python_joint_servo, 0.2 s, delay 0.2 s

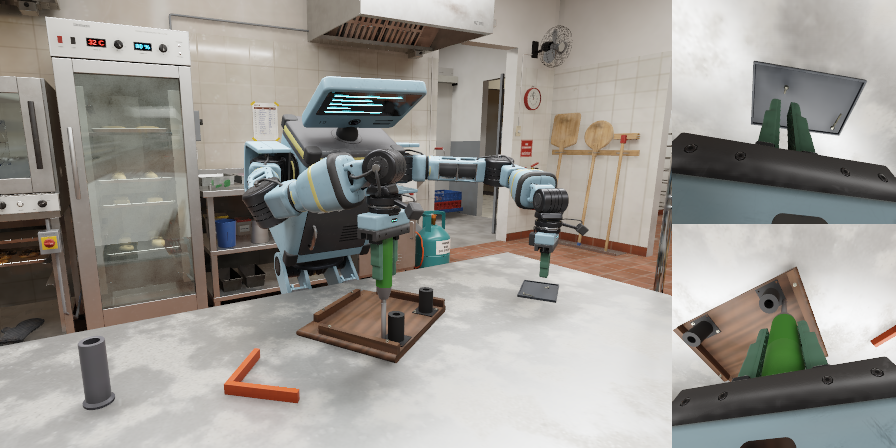R joints 109 22 -59 64 68 -108 17, 644 -204 168, 1 0 -100, 32 -95 0, 33. L joints 119 55 -101 82 91 -78 -125, 567 401 50, 0 0 -100, 47 -88 0, 10. Torso joints 362. Base. Camera 1323 -665 421, -87 45 -19, 46 89 -1
right.servo_j([1.909, 0.388, -1.037, 1.124, 1.191, -1.886, 0.295])
right.gripper.move(0.033)
left.servo_j([2.070, 0.966, -1.756, 1.428, 1.585, -1.362, -2.185])
left.gripper.move(0.010)
torso.move(0.362)
base.move(0.000, 0.000, 0.000)

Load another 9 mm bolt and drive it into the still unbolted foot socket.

right.servo_j([1.903, 0.388, -1.038, 1.120, 1.192, -1.880, 0.292])
right.gripper.move(0.024)
left.servo_j([2.070, 0.965, -1.756, 1.425, 1.585, -1.362, -2.186])
base.move(0.000, 0.000, -0.001)
